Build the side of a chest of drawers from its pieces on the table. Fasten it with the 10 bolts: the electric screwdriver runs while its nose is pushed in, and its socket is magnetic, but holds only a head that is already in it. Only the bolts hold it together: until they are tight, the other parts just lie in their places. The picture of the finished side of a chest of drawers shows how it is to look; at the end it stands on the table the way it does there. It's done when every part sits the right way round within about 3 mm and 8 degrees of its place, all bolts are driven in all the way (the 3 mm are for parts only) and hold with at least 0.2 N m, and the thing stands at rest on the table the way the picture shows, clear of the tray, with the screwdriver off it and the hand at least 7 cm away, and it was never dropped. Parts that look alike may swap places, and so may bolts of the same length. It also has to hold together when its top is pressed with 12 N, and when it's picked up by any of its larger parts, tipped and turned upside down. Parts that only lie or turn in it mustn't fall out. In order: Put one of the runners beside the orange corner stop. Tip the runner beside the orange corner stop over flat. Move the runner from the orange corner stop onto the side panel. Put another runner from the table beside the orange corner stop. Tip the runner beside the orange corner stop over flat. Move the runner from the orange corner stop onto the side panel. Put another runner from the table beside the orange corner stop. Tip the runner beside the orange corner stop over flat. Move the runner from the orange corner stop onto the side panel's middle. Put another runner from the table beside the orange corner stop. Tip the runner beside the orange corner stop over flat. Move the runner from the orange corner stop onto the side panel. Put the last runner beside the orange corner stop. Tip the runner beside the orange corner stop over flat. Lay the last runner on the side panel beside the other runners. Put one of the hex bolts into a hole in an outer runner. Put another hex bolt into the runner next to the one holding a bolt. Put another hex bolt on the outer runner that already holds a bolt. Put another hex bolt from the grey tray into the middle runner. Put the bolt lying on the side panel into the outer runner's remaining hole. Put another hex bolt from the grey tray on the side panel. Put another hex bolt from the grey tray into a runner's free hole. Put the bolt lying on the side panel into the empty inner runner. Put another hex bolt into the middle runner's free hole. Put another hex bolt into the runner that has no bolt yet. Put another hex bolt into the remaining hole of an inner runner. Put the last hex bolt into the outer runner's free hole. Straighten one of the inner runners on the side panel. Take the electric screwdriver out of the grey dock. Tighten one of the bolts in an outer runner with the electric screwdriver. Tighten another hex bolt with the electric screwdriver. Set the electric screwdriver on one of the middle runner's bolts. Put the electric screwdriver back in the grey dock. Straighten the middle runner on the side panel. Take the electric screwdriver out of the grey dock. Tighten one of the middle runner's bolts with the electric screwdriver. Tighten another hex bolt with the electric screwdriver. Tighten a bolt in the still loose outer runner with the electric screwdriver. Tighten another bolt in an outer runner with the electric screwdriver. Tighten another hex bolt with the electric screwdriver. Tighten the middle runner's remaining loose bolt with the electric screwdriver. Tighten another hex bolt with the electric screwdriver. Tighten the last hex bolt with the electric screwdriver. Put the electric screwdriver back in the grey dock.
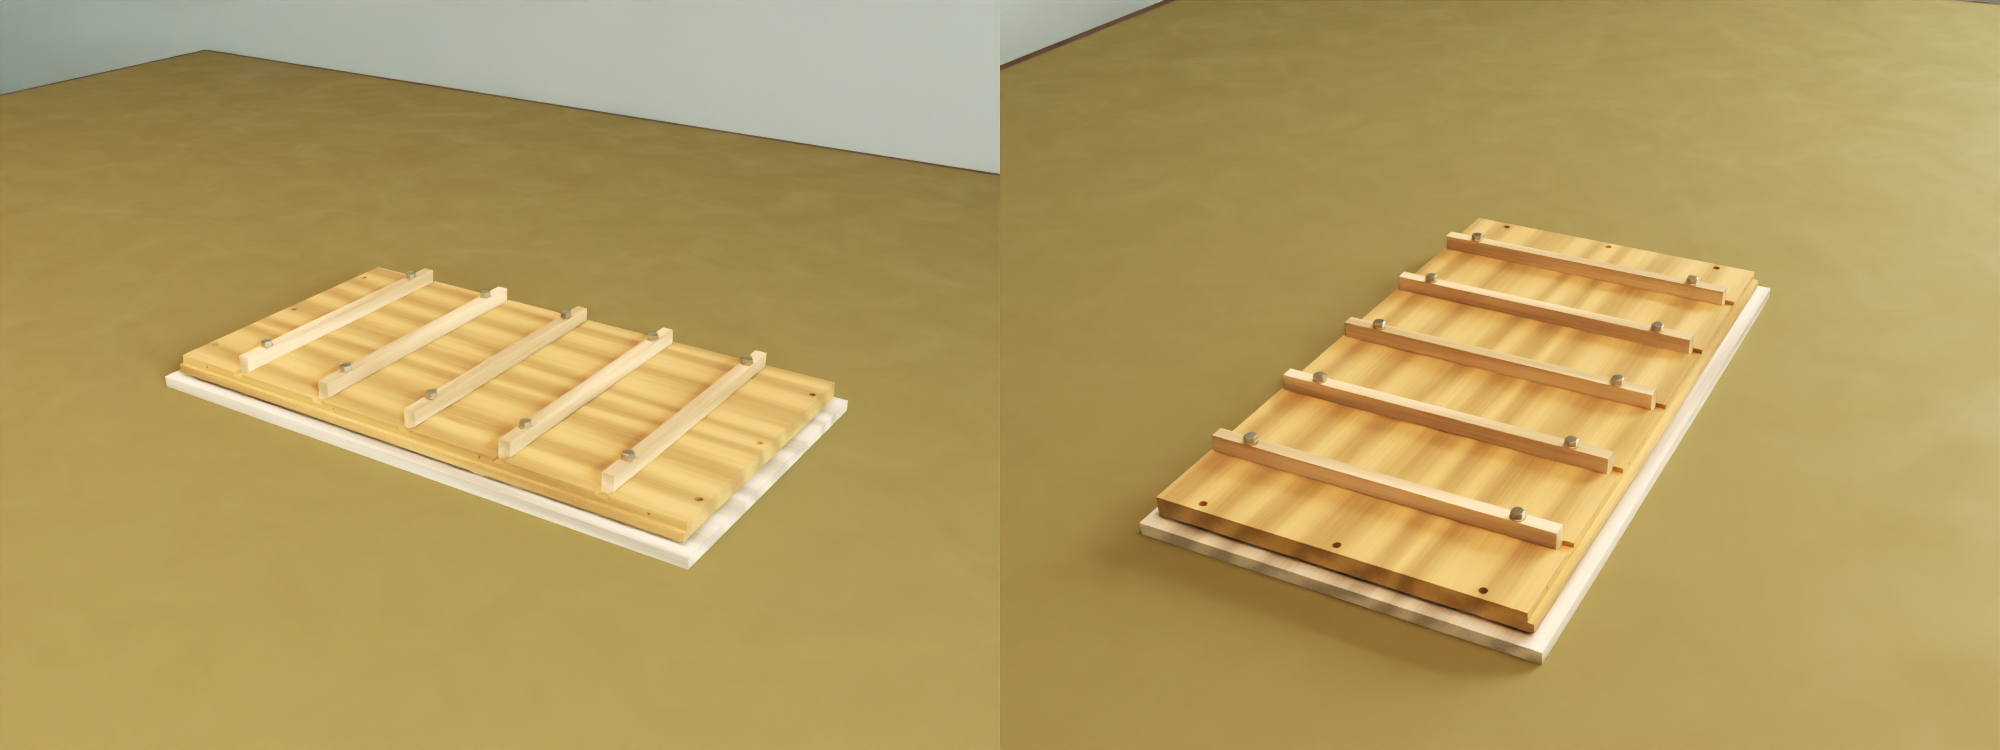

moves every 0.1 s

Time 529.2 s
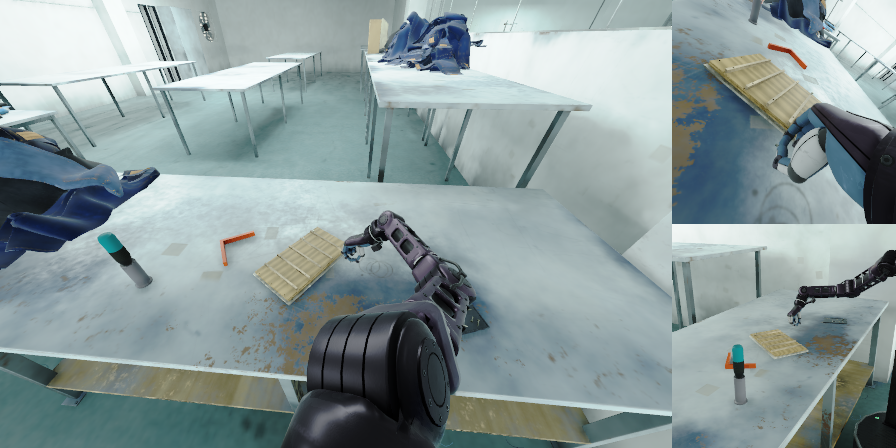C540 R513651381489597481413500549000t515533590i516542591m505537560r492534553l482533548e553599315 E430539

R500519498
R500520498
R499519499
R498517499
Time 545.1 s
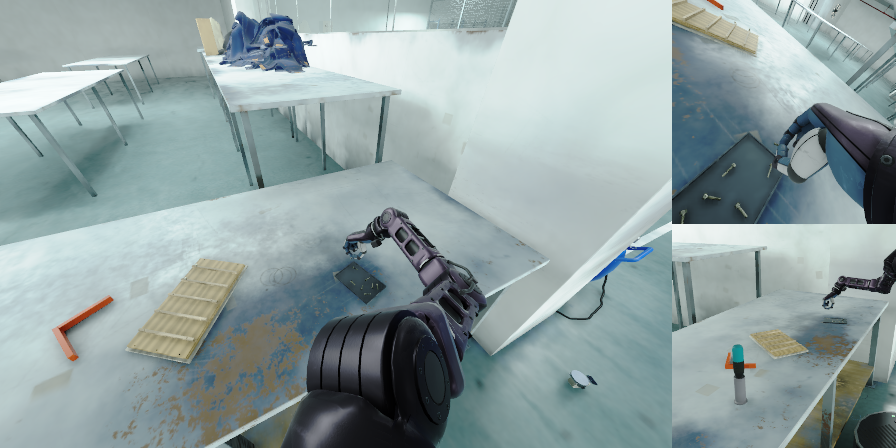C540 R514645381487597481419500558000t515533590i516544591m506537558r492535552l482534547e556599312 E430539

R480499498507499496500r500499501
R470499497510498494500l500500501
R462498496512497493500l500500501
R455497496514497492500m500500501
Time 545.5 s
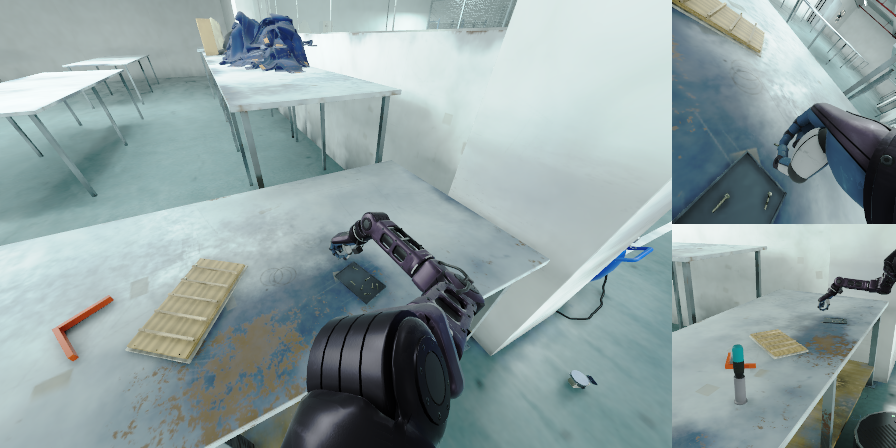C540 R501644380497600496417499555000t514533590i516544592m506537559r492534553l482533548e556600312 E430539

R451498496515497492500
R449498495516496491500
R449498495516496491500
R449497496516496491500
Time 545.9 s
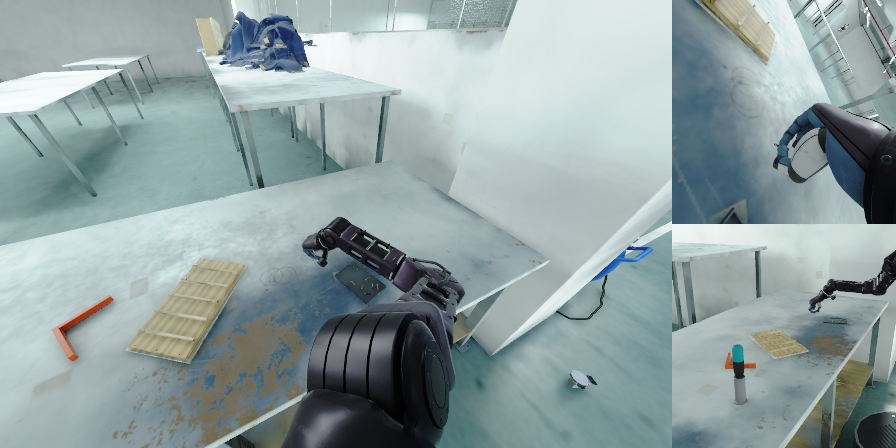C540 R480644379509598519414498551000t514533590i516544592m506537560r492534553l482533548e550602317 E430539

R451498496516497491500r500500501
R450499495516497491500t501500500
R450500495516496491500
R451500497516496491500
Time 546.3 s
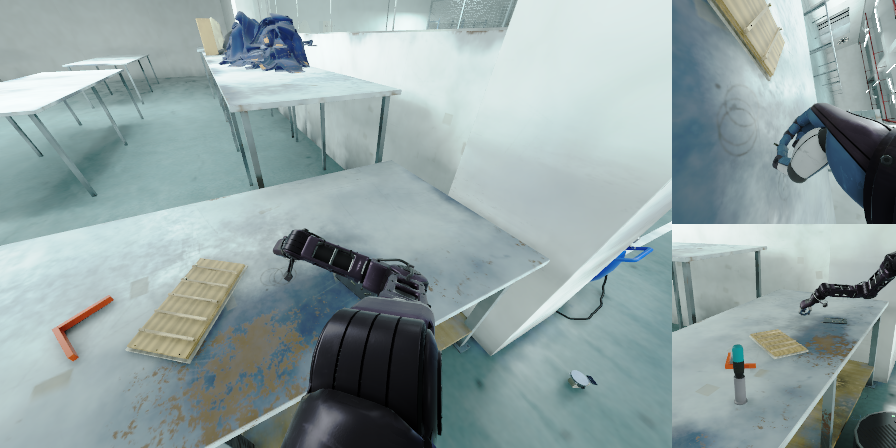C540 R460643378521589541411499546000t515533590i516544592m506537560r492534554l482533548e536606322 E430539

R451500498516496491500
R452501497516496491500
R451501496516496491500
R451502496516496491500
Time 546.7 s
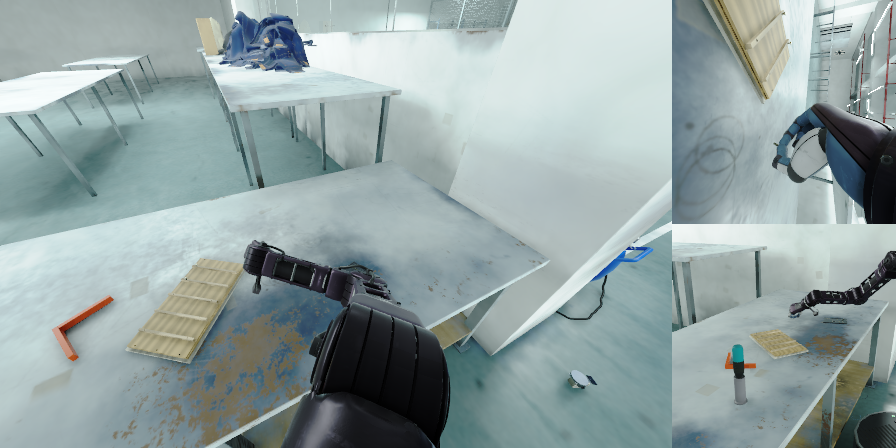C540 R440643378529573561409501542000t515533590i516544592m506537560r492534554l482533548e516611323 E430539

R452502497516496491500
R453502496516496491500
R455501494515496491500
R459502494513496492500
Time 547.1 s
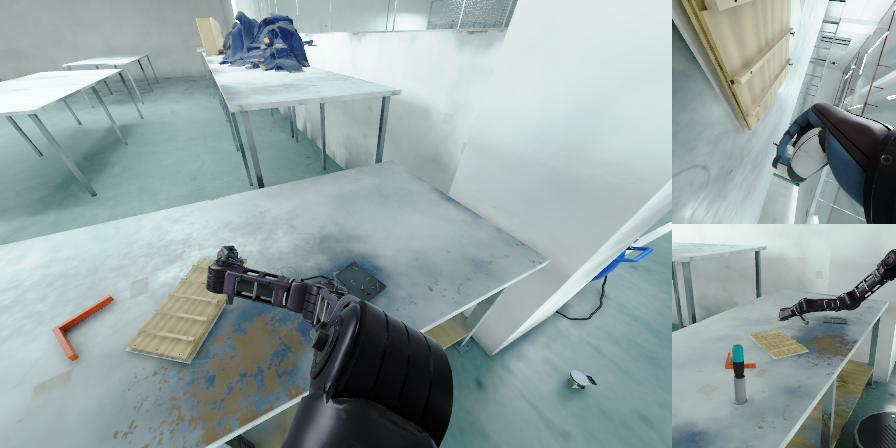C540 R421643377534554577407504538000t515533590i516544592m506537560r492534554l482533548e495614318 E430539

R466504496511497494500
R476507498508498495500
R485508498505499497500
R493505498502499499500
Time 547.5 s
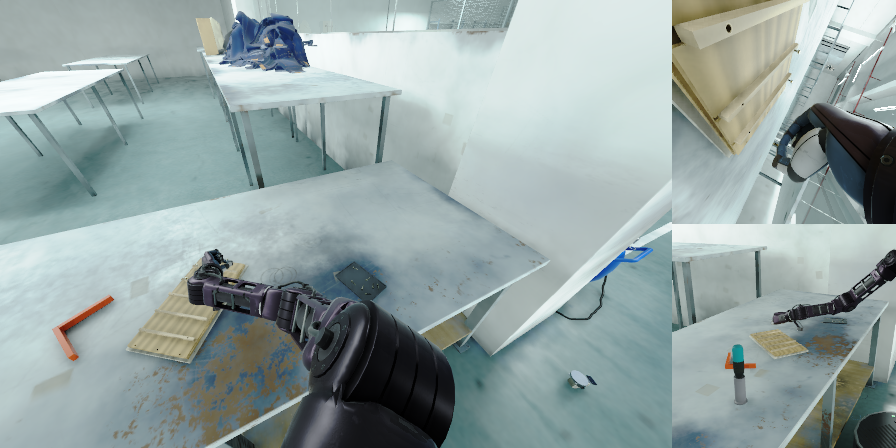C540 R412644377535543583407506536000t515533590i516544592m506537560r492534554l482533548e482613314 E430539

hold
hold
R501500499
hold
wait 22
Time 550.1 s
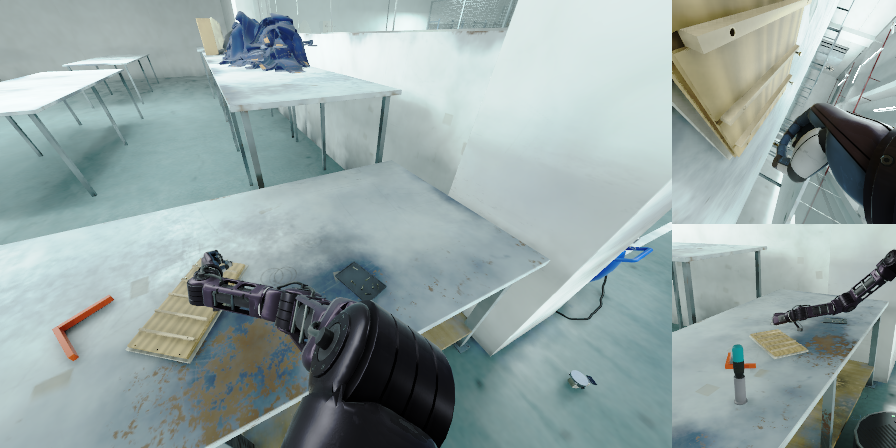C540 R411645377534543583407506536000t515533590i516544592m506537560r492534554l482533548e482613314 E430539

R501502499501500499500
R501506499502500498500
R501509499502500498500
R501511499502500498500
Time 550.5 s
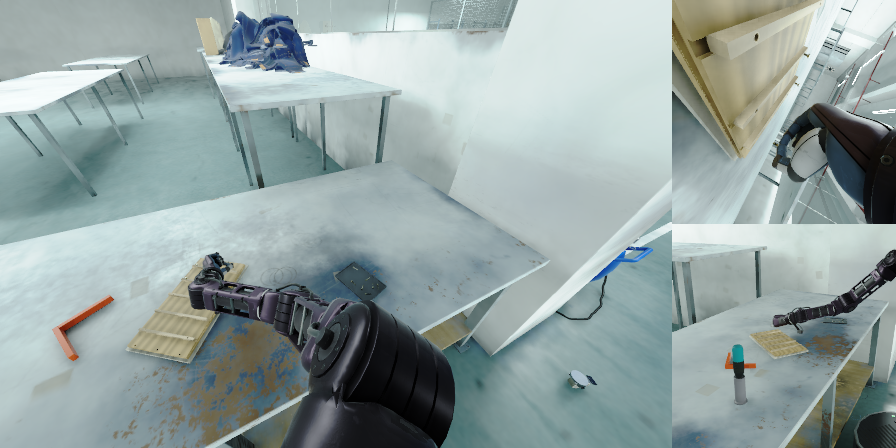C540 R411648377535540584407507536000t515533590i516544592m506537560r492534554l482533548e481614313 E430539

R502511499502500499500
R502509499502500499500
R501507498
R500504498
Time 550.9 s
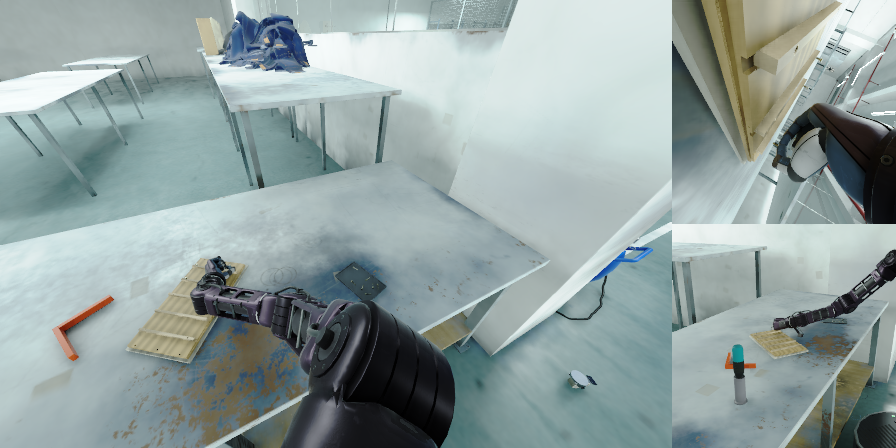C540 R412651377536538585407508536000t515533590i516544592m506537560r492534554l482533548e480614312 E430539

hold
R500500499
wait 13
R501500499
hold
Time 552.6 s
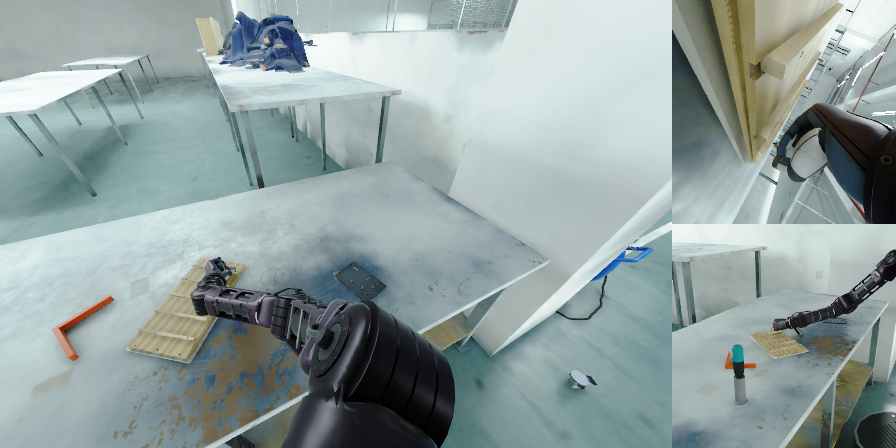C540 R412652377536538585407508536000t515533590i516544592m506537560r492534554l482533548e480614311 E430539

R501500498
hold
R501499499
hold
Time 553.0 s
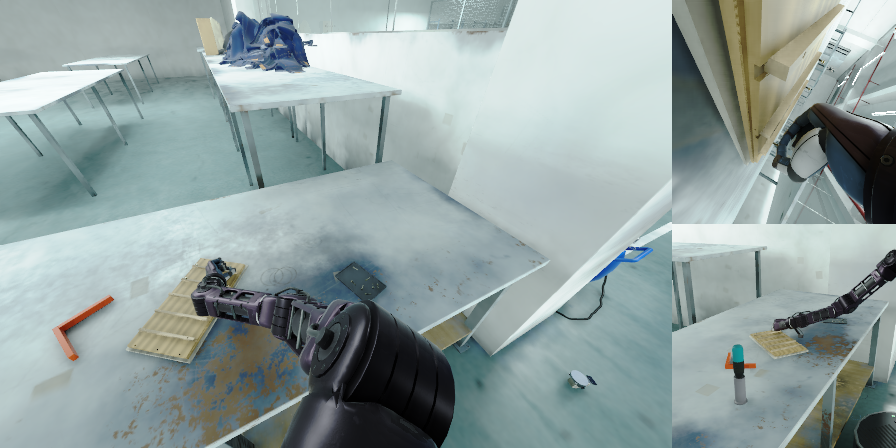C540 R412653377536538585407508536000t515533590i516544592m506537560r492534554l482533548e480614311 E430539

hold
hold
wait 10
R500499498
R499498498
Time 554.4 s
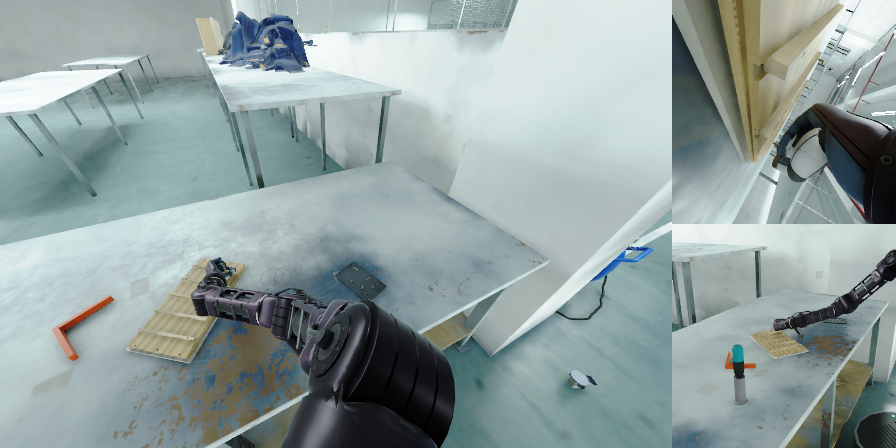C540 R412652377536538585407508536000t515533590i516544592m506537560r492534554l482533548e480614311 E430539

hold
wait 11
R501499499
hold
R501500499
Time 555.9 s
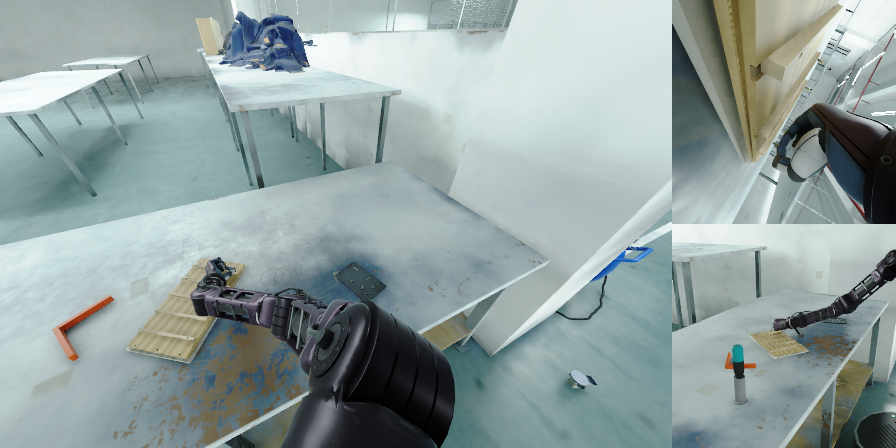C540 R412652377536538585407508536000t515533590i516544592m506537560r492534554l482533548e480614311 E430539

hold
hold
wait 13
R500500498
R499501498
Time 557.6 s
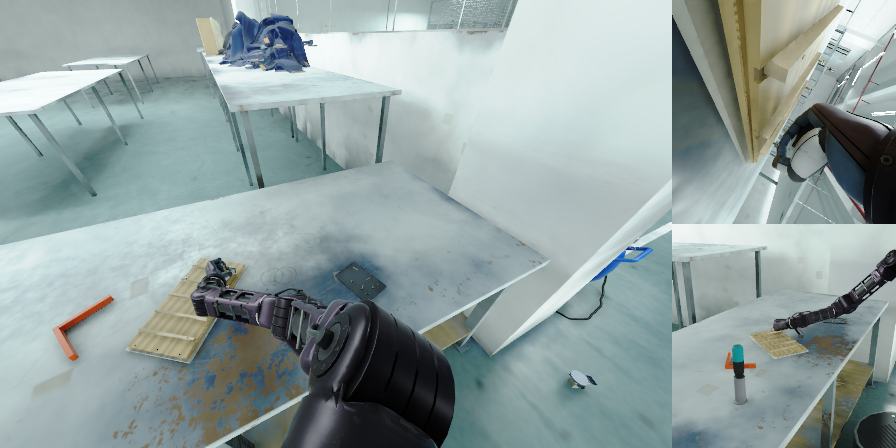C540 R412653377536538585407508536000t515533590i516544592m506537560r492534554l482533548e480614311 E430539

hold
hold
R501499499
hold
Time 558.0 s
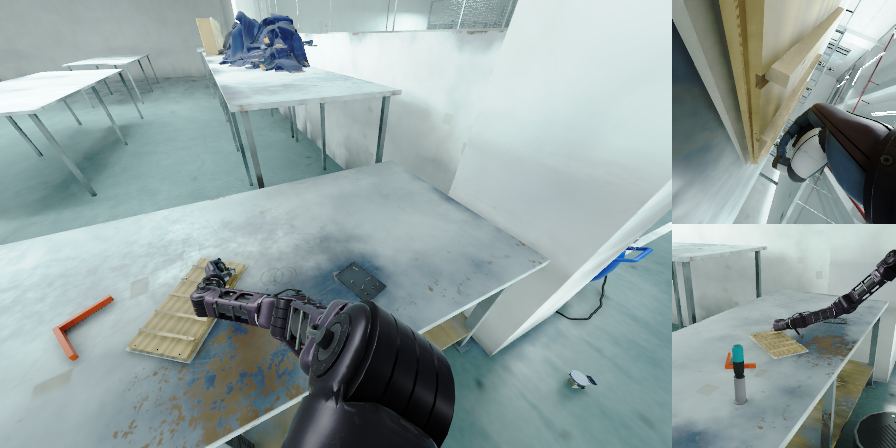C540 R412653376536538585407508536000t515533590i516544592m506537560r492534554l482533548e479614311 E430539

hold
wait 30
R501498499
R501496498
R500492498r499500499
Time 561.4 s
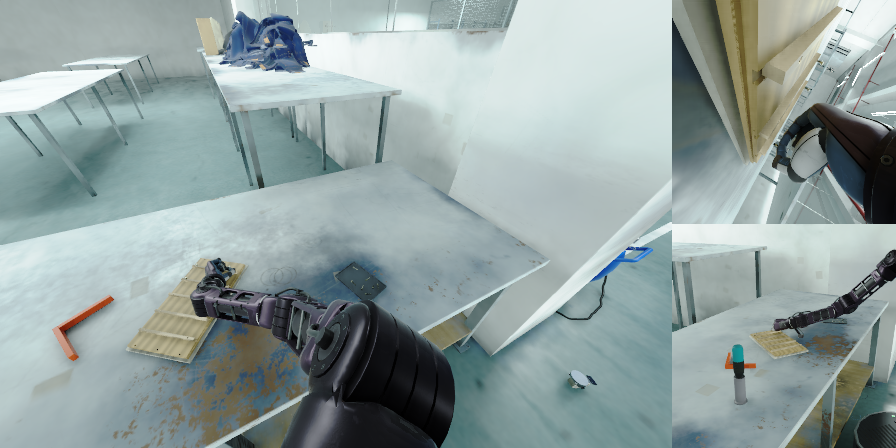C540 R412652376536538585407508536000t515533590i516544592m506537560r492534554l482533548e480615311 E430539

R500486498
R501483498498500501500
R504483497495500502500
R507487496491500504500
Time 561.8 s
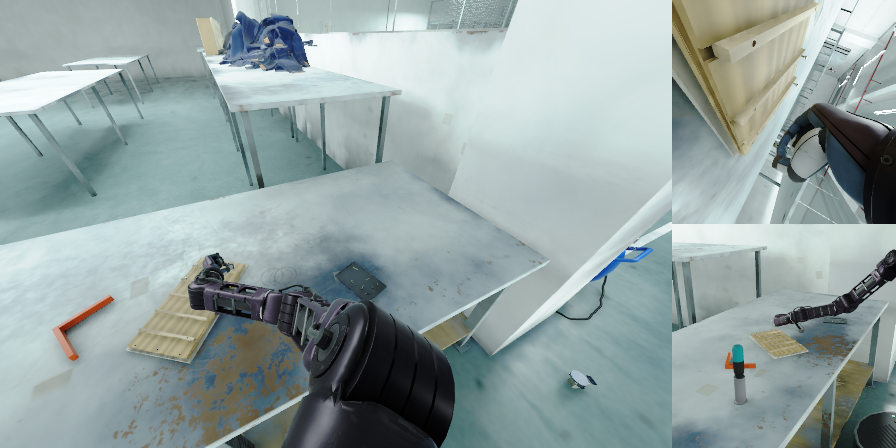C540 R413646375535543583407508535000t515533590i516544592m506537560r491534553l482533548e483614313 E430539

R510493495486501506500
R511497493484501507500
R511498492483501507500
R511499492483501507500
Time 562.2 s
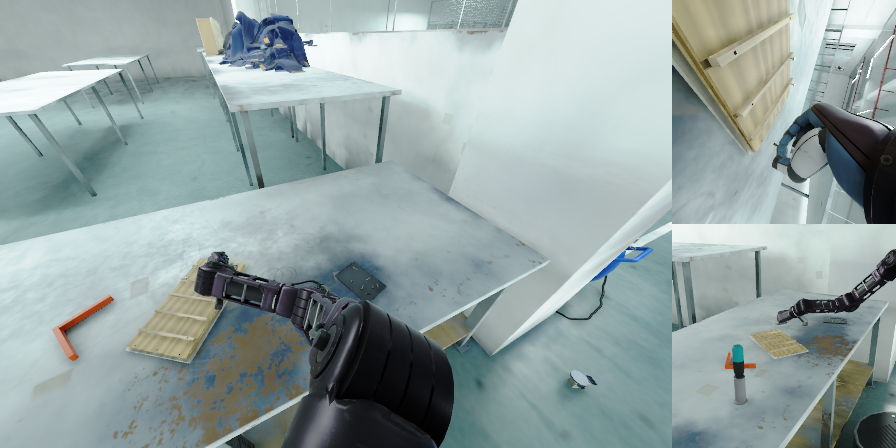C540 R417645372531565570406507535000t515533590i516543592m506537560r491534553l482533548e490615316 E430539

R511499493483501508500
R511499492482501508500
R511499493482501507500
R510499493483500507500
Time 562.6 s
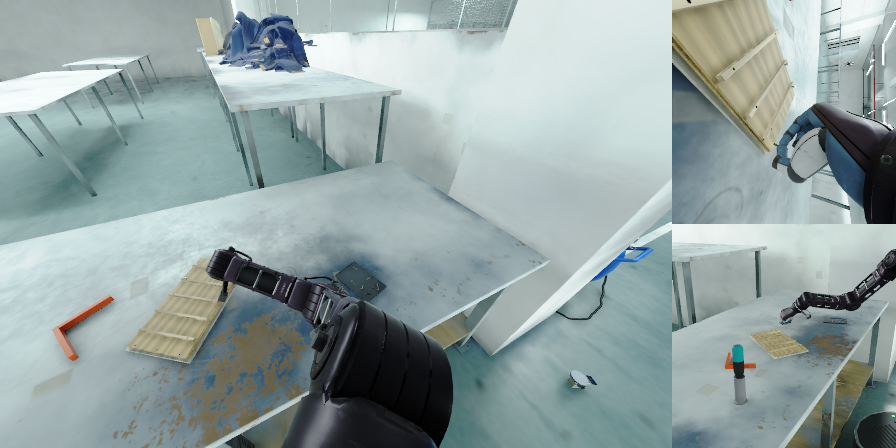C540 R421646369523583551406505534000t515533590i516543592m506537560r491534553l482533548e496615318 E430539

R510499493483500507500
R510499493482501508500
R511499493482501507500
R511499494483501507500
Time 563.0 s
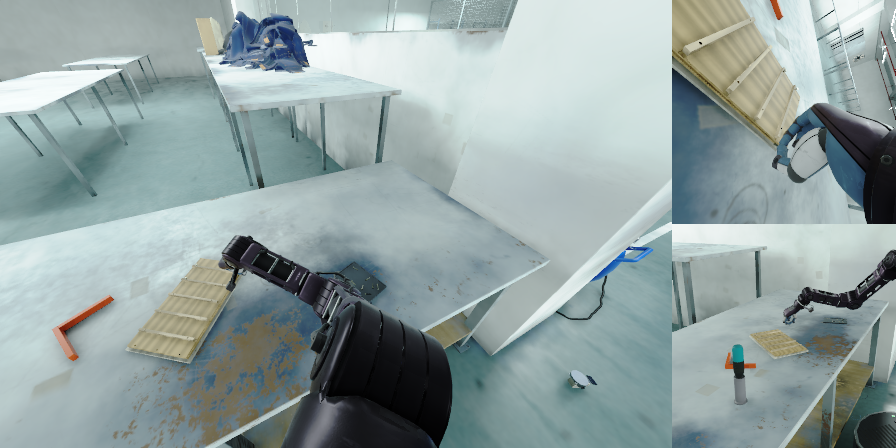C540 R425646366514595528406504534000t515533590i516543591m506537560r491534553l482533548e501614320 E430539

R511500494483501508500
R511501494482501508500
R511501493482500507500
R511501493483500507500
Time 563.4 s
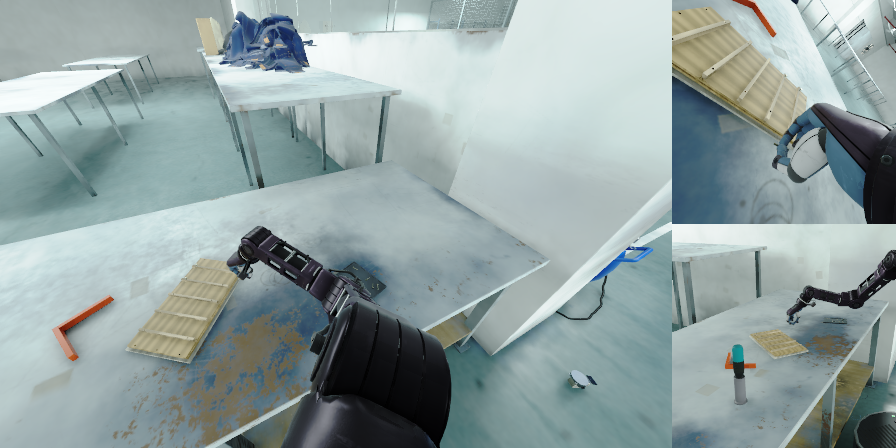C540 R429647363504600505406502534000t515533590i516543591m506537560r491534553l482533548e506614320 E430539

R511500494483501507500e512498503
R510503495484501507500e513495505
R508506495486501506500
R506511496491500504500
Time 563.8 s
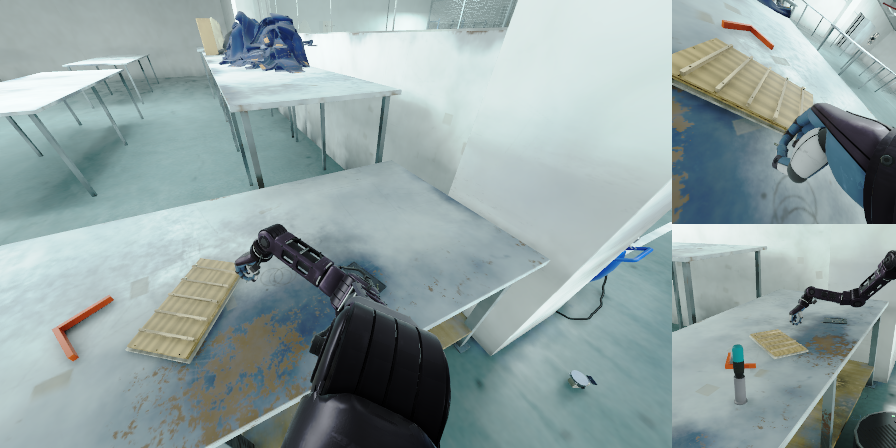C540 R433649360494598481406501535000t515533590i516543591m506537560r491534553l482533548e511613321 E430539

R503515497495500502500
R501518499
R501520500
R501520500
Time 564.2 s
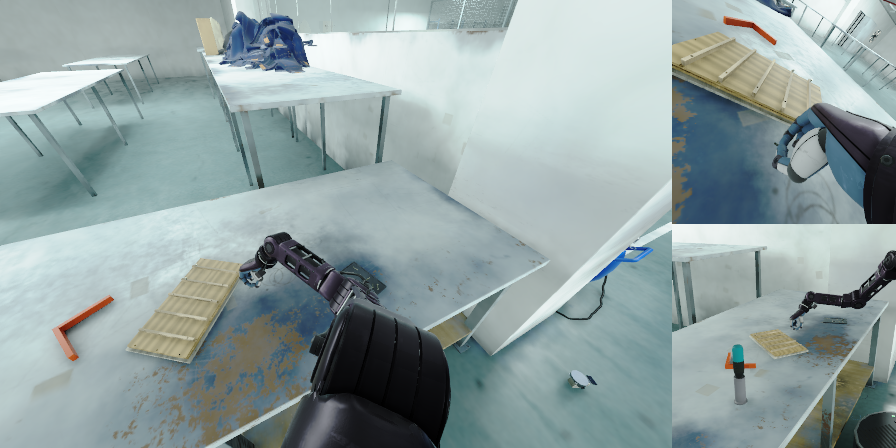C540 R434657360493597479406500534000t515533590i516543591m506537560r491534553l482533548e510615320 E430539

R501519499
R500514499
R500509499
R500504500
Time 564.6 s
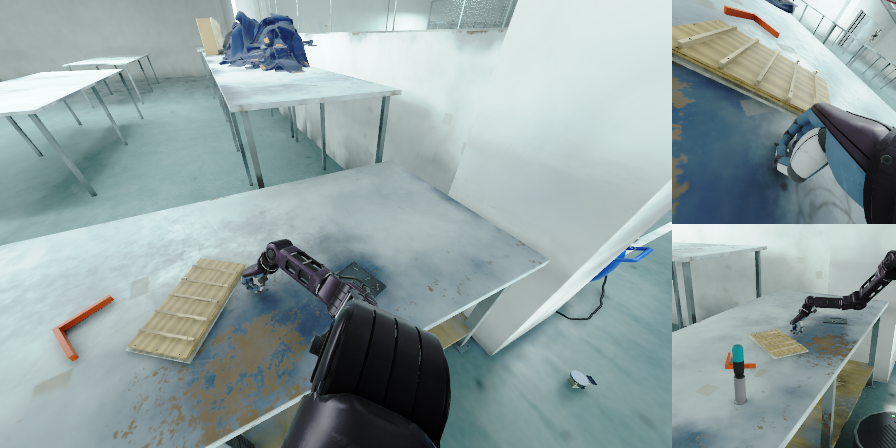C540 R434662360493597479406501534000t515533590i516543591m506537560r491534553l482533548e509616318 E430539

hold
hold
Rt499501500
hold
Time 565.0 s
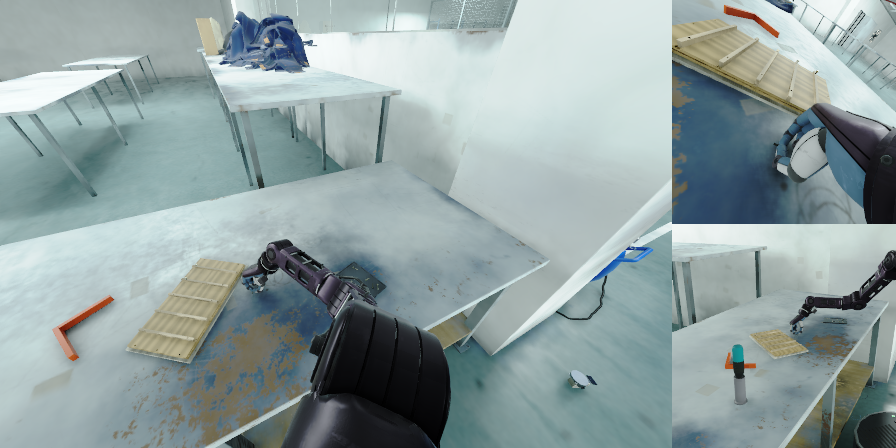C540 R434662360493597479406500534000t515533590i516543592m506537560r491534553l482533548e509616318 E430539

hold
hold
Rt501500500
Rt501497500i500502500
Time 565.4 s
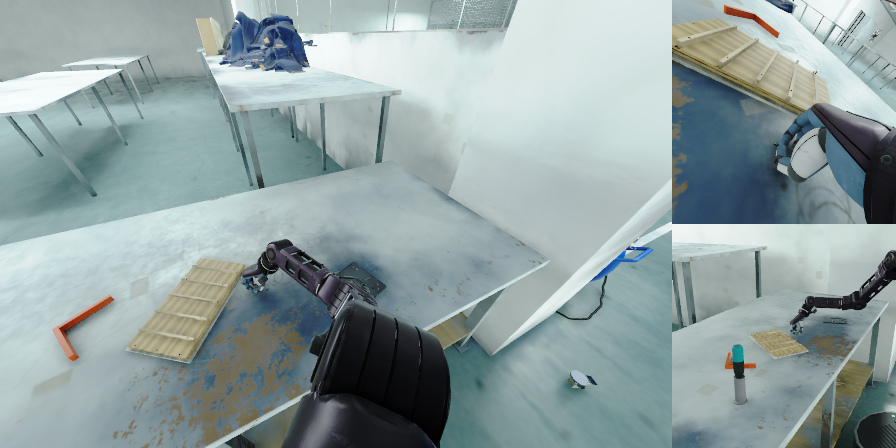C540 R434662360493597479406500534000t515533590i516544592m506537560r491534553l482533548e509616318 E430539

Rt500495500i499505500
R500500499t500493500i499508500m500500501r500500501
Rt499496500l500500501
Rm500500502r500500502
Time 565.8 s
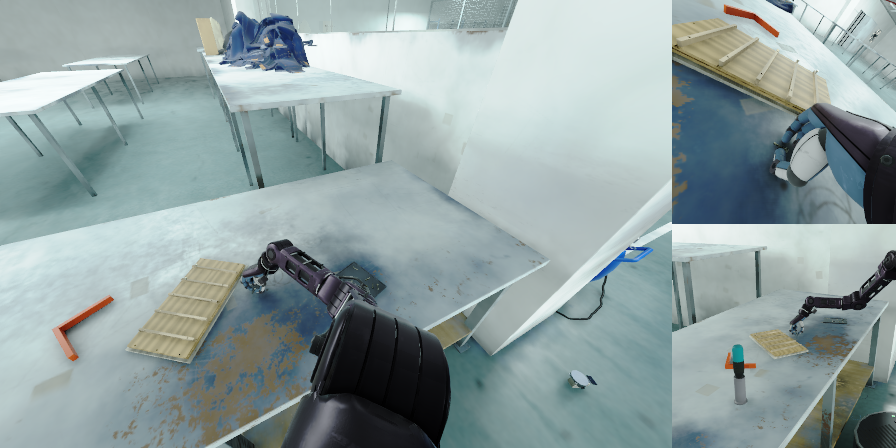C540 R434662360493597479406501534004t515527590i515551591m506537561r491534554l482533549e509616318 E430539

Rl500500501
Ri500501500
hold
Rl500500501
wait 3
R501497500
R501494501t500502500i500498500
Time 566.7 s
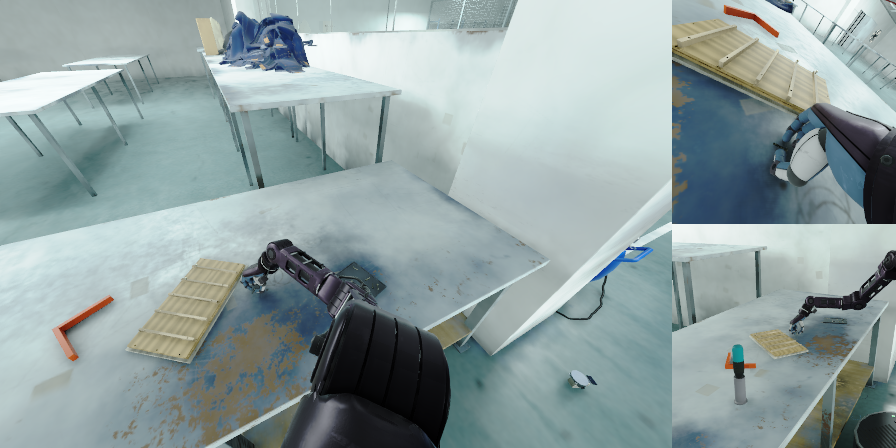C540 R434662360493597479406501534005t514527590i515552592m506537562r491534555l482533550e509616318 E430539

R502491504t500503499i500497499l500500499
R503489507t501509496i501492496m500500498r500500498l500500498
R505489510t502514493i503487493m500500497
R506491510t500498501i500502501m499500500r501500500l501500500
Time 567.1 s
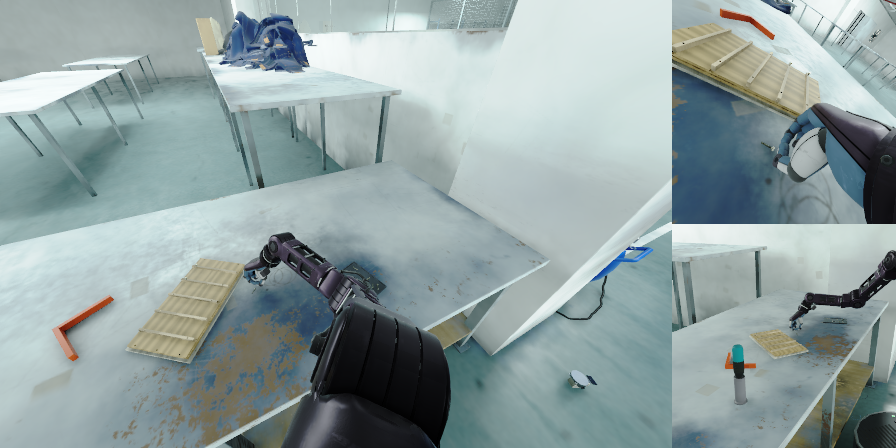C540 R435658363493597479406500534000t515535587i516544588m506537560r491534554l482533549e510614320 E430539

R505494507i499506504r500500502l500500501
Rl500500501
Rm500500501
hold
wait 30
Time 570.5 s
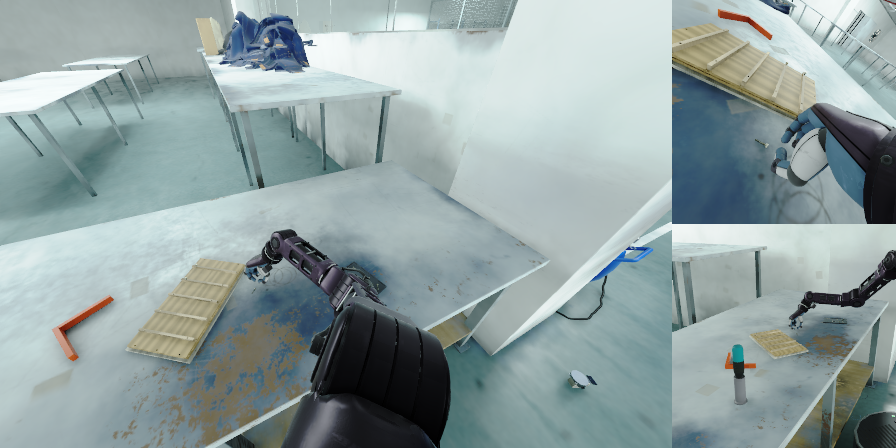C540 R437657365493597479406501534002t515529590i515550592m505537562r491534556l482533550e510613321 E430539

R499501498
R498503495500501500500
R496504492500502500500
R495505490500502500500
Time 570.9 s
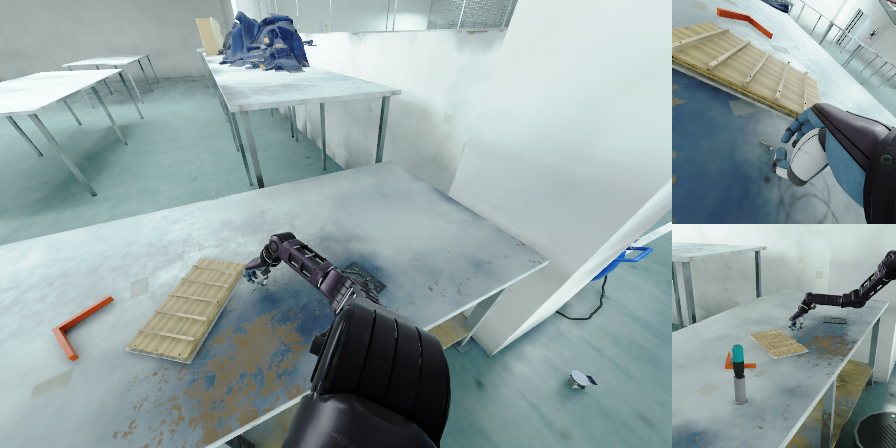C540 R435658363492597479407501536002t515529590i515550592m505537562r491534556l482533550e510614320 E430539

R495505489500502500500
R495506490500502500500
R496506493
R498506496500501500500
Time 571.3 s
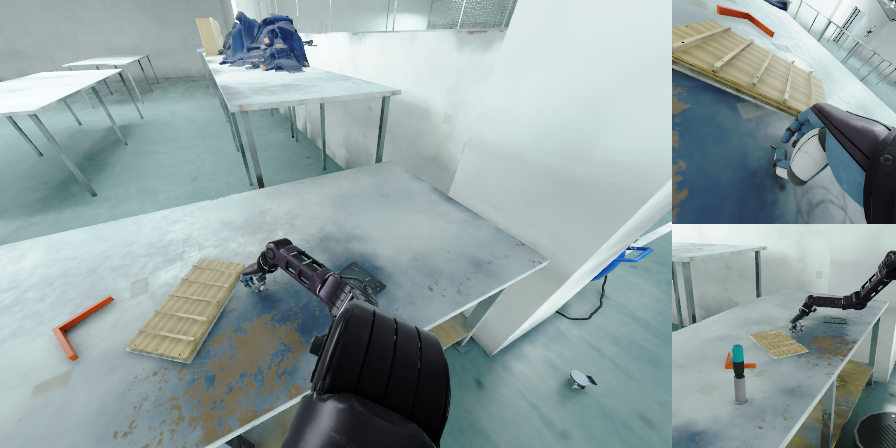C540 R434661360492597479408501538002t515529590i515550592m505537562r491534556l482533550e510616318 E430539

R499505498
R500503499
R500501499
hold
R500500499
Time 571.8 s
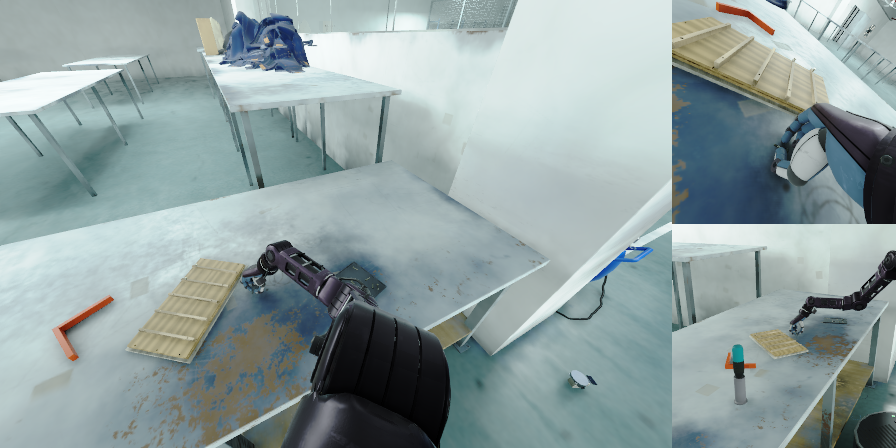C540 R434662360492597479408501539002t515529590i515550592m505537562r491534556l482533550e510617318 E430539

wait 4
R500500499
R500501499
R500502499
hold
Rt500503500i500498500
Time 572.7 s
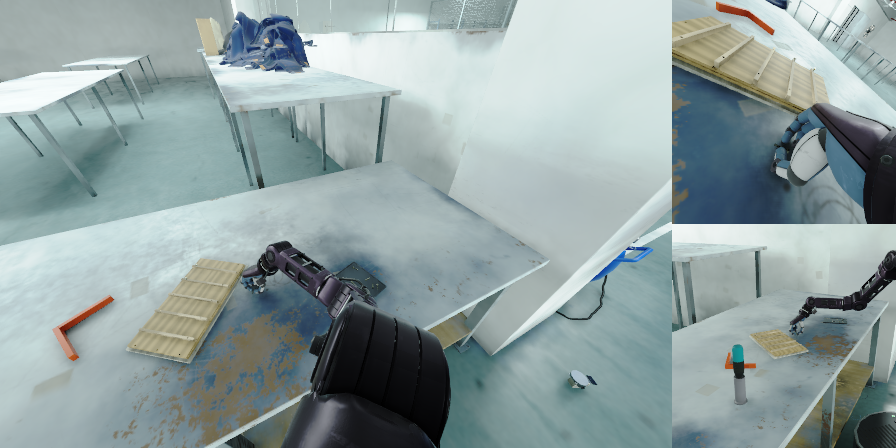C540 R433663360492597479408500539002t515529590i515550591m505537562r491534556l482533550e509617318 E430539

Rt500505500i500495500
hold
Rt500503501i501496501
Rt500503501i501496500
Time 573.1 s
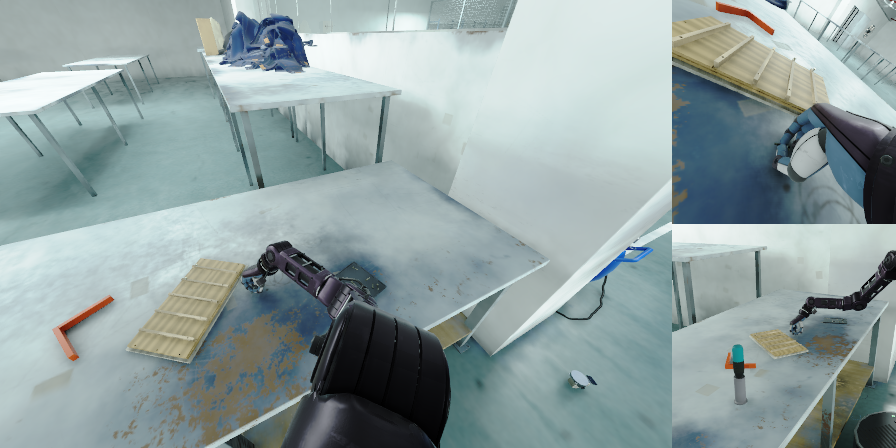C540 R433663360492597479408500539000t515533590i516546591m505537562r491534556l482533550e509617318 E430539

Rt500500501i500498500
Rt500500499i500498499r500500499
Rm500500498r500500498l500500498
Rm500500497r500500497
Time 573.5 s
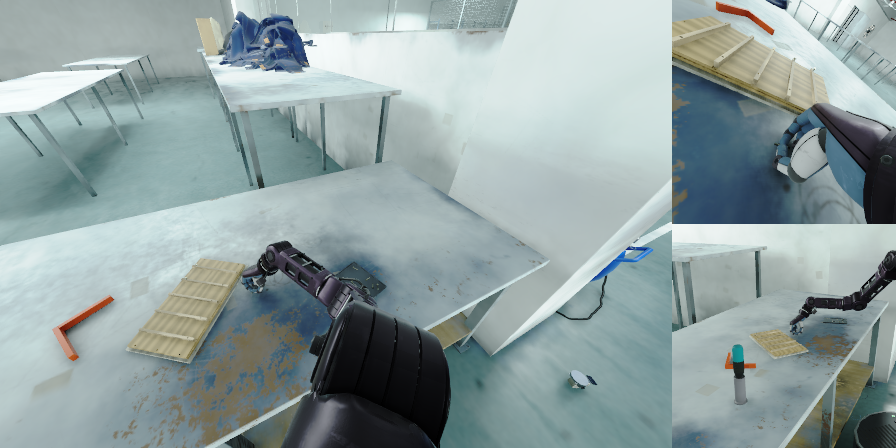C540 R433663360492597479408500539000t515533590i516545591m505537561r491534554l482533548e509617318 E430539

Rt500502499
Rm500500498r500500498l501500498
Rm500500498r500501498
Re504496505
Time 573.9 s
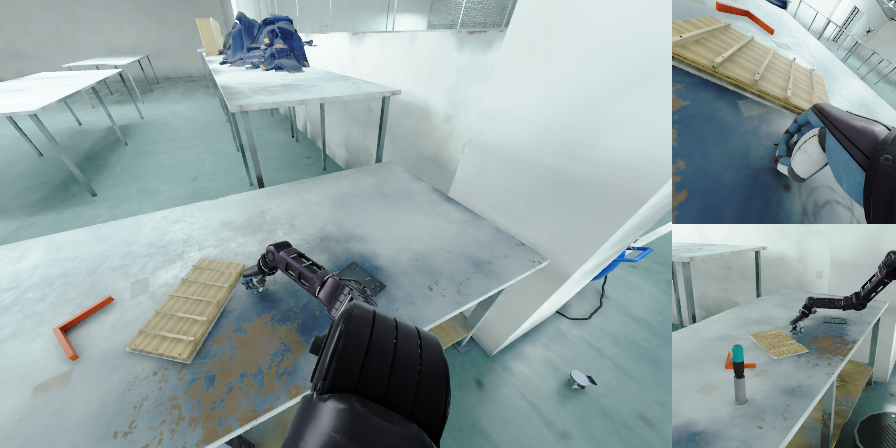C540 R433663360492597479408500539000t515533590i516545591m505537558r491534552l482533546e509617318 E430539

R500499499t500501500
R500497499
R500492499
R500486499m500500501l500500501
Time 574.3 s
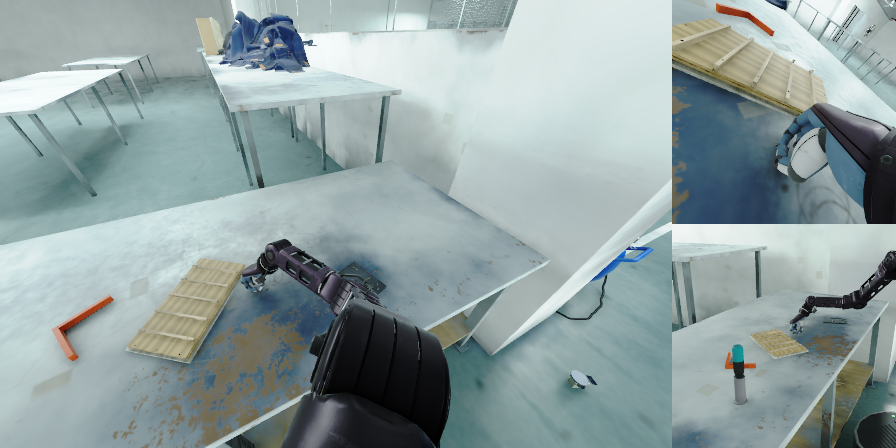C540 R434661360492597479408501539000t515533590i516544591m505537557r491534551l482533546e511615319 E430539

R499481499
R499478500
R499476500r500500501
R499475499
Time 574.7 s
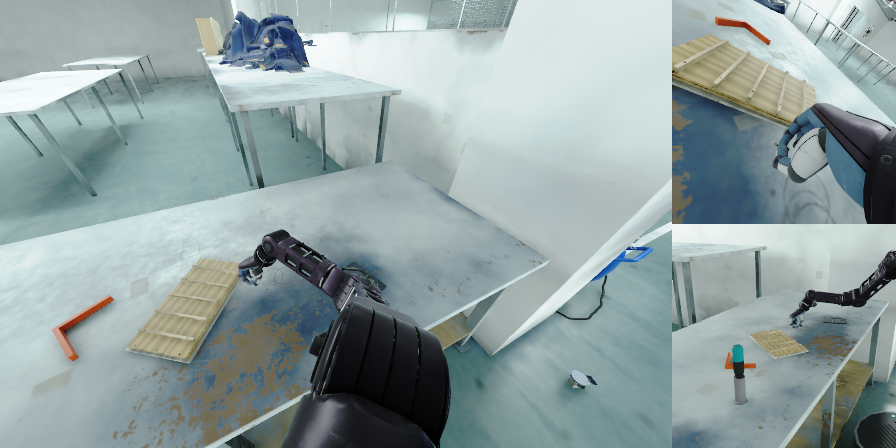C540 R433652360492597479408501539000t515533590i516544591m505537558r491534552l482533547e512613321 E430539

R499477498
R500481498
R500487498
hold
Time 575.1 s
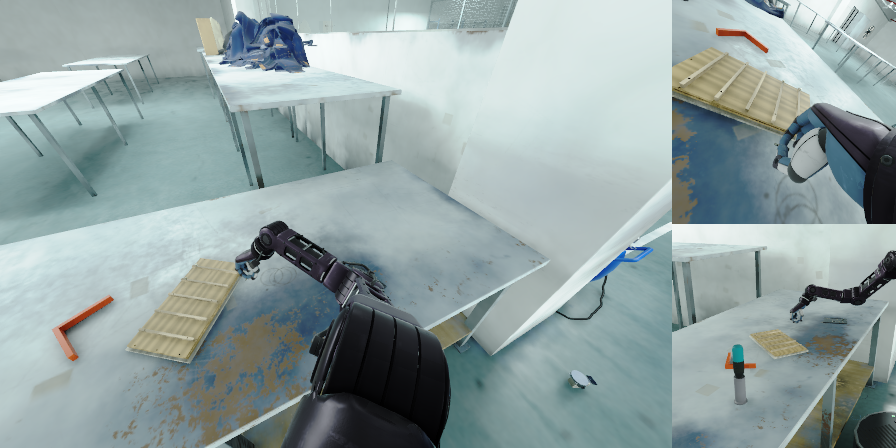C540 R433645360492597479408501539000t515533590i516544591m505537558r491534552l482533547e513611323 E430539

R500498499
hold
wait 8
Rt501501500
hold
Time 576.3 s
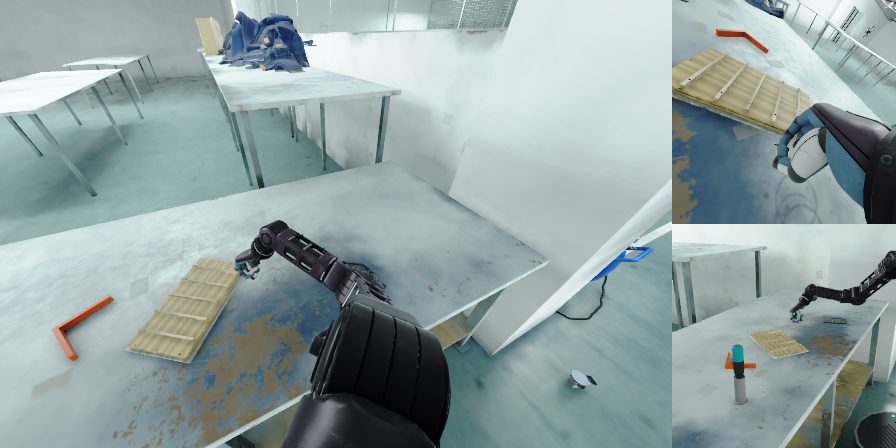C540 R433645360492597479408501539000t515533590i516544592m505537558r491534552l482533547e513611323 E430539

hold
hold
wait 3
R500500500501500500500
R498500500503500499500m500500501
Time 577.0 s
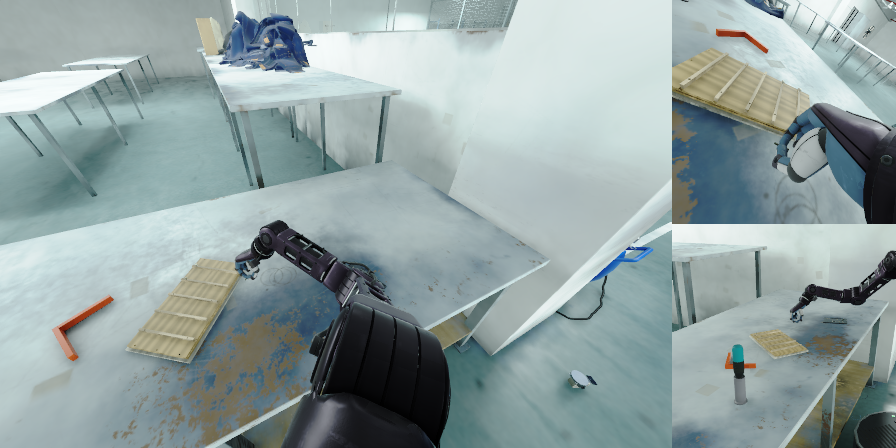C540 R433645360492597479408501539000t515533590i516544592m505537558r491534552l482533547e514611323 E430539

R496499501506500497500
R494498502510499496500r500500501l500500501
R492498503512499495500m500500501
R491499504514499494500i500499500
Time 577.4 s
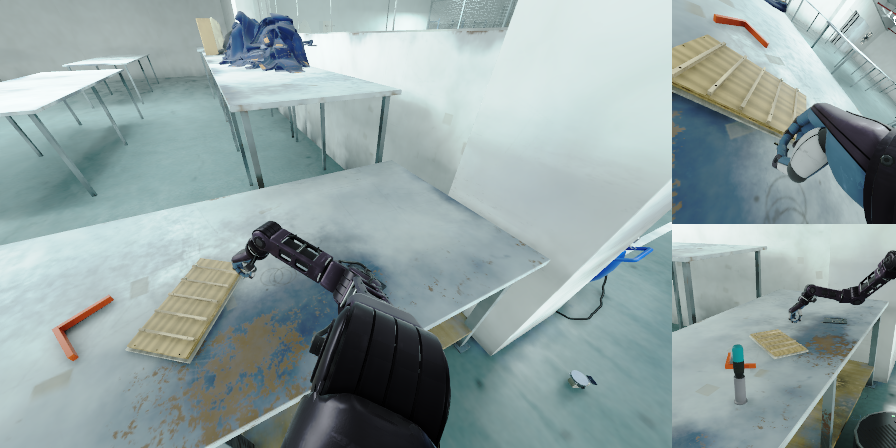C540 R431645361497600491407501538000t515533590i516544592m505536559r491534553l482533548e512610324 E430539

R490499505516499493500
R490499505517499492500
R490499505517499492500
R490499505517499493500
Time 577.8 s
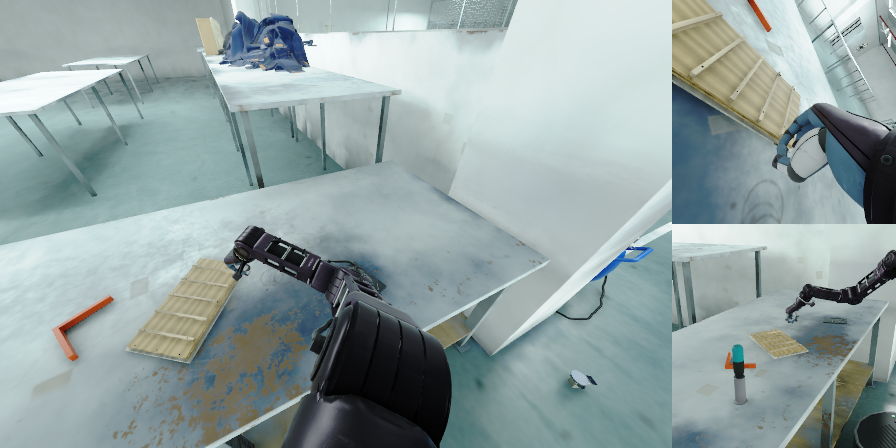C540 R428644364507599512407502537000t515533590i516544592m505536560r491534553l482533548e507610325 E430539

R489499506517499493500m500500501
R489499506517499493500t500501500
R489499505517499493500
R489499505517499493500
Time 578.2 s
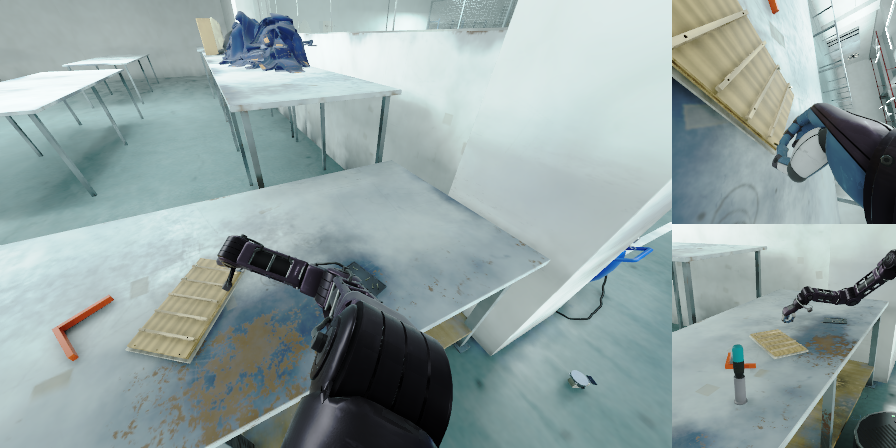C540 R423644368517591538407503536000t515534591i516544592m505536560r491534553l482533548e501610324 E430539

R489499505517499493500i500500499
R489500505517499493500
R490500505517499492500
R489500505517499492500t499501499i500499500
